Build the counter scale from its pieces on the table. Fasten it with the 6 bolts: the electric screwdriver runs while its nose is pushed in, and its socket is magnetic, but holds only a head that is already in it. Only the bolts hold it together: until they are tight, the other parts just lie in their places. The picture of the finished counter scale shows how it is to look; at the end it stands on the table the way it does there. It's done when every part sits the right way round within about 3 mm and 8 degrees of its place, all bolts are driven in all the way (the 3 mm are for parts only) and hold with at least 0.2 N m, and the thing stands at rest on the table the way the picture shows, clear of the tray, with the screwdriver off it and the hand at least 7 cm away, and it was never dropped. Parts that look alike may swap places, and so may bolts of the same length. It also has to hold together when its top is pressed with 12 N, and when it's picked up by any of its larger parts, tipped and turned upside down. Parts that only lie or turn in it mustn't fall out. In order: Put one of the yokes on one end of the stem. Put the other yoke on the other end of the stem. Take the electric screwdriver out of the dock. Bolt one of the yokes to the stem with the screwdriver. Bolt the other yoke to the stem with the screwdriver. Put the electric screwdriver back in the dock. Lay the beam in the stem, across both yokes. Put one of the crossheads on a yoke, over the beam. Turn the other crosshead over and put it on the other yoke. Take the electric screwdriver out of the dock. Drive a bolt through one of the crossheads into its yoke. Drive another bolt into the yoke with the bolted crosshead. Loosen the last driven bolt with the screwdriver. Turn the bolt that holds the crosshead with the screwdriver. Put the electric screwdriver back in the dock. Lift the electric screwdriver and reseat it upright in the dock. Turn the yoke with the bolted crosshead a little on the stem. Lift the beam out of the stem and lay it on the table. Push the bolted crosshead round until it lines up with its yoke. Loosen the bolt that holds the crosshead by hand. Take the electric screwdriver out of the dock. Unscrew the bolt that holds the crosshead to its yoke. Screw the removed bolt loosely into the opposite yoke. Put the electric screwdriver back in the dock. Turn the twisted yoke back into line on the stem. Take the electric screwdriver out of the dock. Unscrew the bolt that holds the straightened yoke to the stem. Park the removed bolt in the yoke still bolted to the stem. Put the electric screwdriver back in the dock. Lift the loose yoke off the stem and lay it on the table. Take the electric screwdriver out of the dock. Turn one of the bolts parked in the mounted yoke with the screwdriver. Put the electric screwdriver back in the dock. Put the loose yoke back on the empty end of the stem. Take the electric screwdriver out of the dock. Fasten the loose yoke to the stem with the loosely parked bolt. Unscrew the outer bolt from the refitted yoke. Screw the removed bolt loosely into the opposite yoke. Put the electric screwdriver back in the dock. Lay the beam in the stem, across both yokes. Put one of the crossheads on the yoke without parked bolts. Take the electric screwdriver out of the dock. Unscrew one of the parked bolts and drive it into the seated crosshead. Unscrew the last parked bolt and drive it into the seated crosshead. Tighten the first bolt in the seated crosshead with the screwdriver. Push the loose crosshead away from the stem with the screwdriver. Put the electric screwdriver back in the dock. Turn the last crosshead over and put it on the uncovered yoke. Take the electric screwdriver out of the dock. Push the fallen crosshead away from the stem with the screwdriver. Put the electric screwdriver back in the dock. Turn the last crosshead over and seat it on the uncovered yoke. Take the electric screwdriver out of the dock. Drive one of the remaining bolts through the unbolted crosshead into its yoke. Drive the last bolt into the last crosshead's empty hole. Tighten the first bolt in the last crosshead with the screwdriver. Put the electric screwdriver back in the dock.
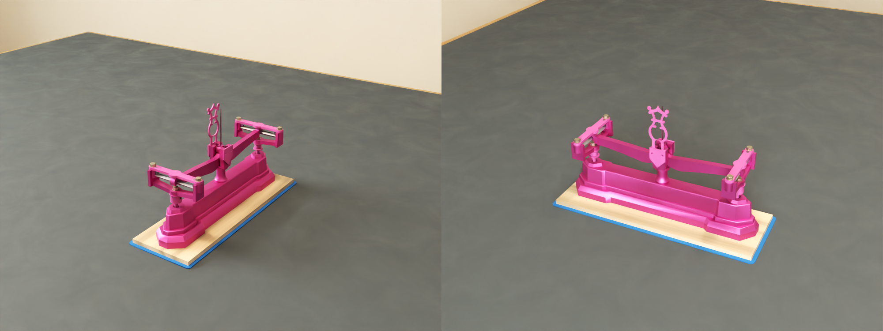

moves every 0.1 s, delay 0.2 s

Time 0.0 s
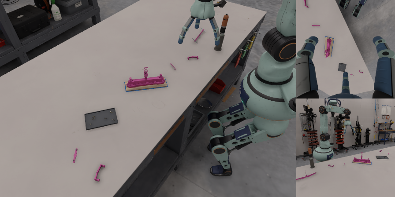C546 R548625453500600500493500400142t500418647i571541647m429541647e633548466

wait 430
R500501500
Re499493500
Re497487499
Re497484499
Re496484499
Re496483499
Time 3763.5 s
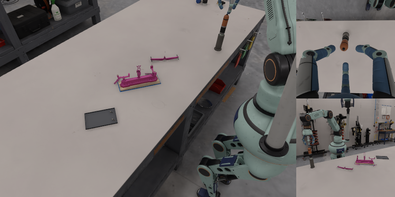C546 R608645560505600500408504460059t500462647i533519646m468518646e609566475

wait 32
R499499500500501500500t500497500i503502500m497502500
R498494500501503500500
R496486498503505500500t500493500i506503500m493504500
R492477495505508501500i505503500
R487469491506510501500t500494500i506503500m494504500
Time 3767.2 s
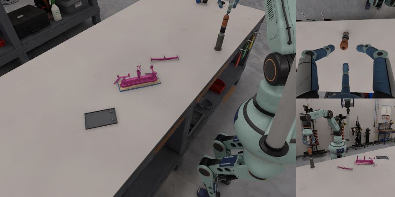C546 R608643560505600502407505464067t500458647i536521646m465520646e609564473

R481463488506511501500t500495500i505503500m495503500
R475461485506512501500t500496500
R467464482505511502500
R462468480504509503500
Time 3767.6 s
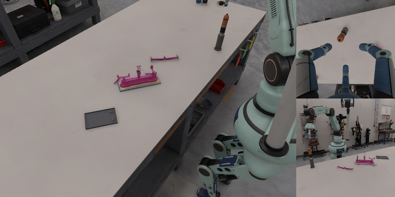C546 R601629556504599510403506478080t500452647i542524646m459524646e607557465

R459475478503507503500
R458481476502505503500
R456487474501503503500
R455491474501502503500
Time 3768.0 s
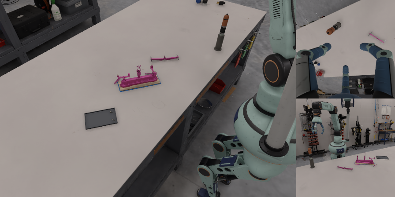C546 R582616545502599516400503492082t500450647i543524646m458525646e601549451

R455495475500502503500
R455497476499501504500
R454500475
R453503475498500503500
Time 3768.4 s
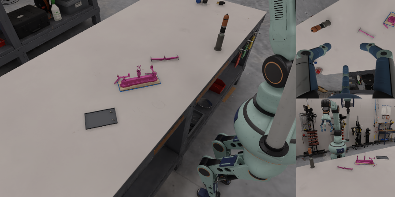C546 R564613535499599517400500495082t500450647i543524646m458525646e598547445

R454506475498500503500
R455509476498500503500
R455511476497500502500
R456513476497500502500
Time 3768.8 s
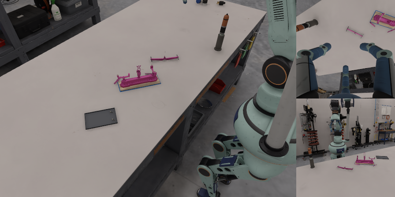C546 R544615524495599515400496496082t500450647i543524646m458525646e594546441

R457514476497500502500
R458515475497500502500
R457516475497500501500
R457517476497501501500
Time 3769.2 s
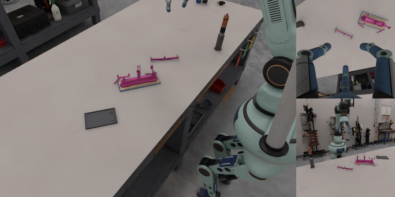C546 R522621511493599510400494496082t500450647i543524646m458525646e585550441

R458520476497501501500
R459523477497502501500
R460525477497503501500
R460528477498503500500
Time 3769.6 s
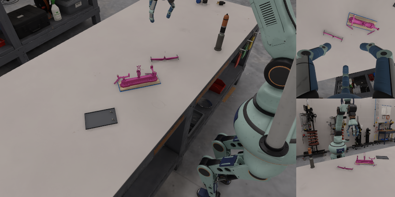C546 R503630500493600507400493499082t500450647i543524646m458525646e575556442

R461530479498503500500
R462532480498504500500
R464534481498506500500
R466535481498507500500
